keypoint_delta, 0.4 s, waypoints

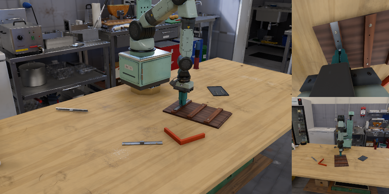R 200 610 1345, 1 100 1, 81 0 -59, 7. Camera 647, 0 40 92, 100 0 0

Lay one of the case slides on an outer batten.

R500498500488500509512500491
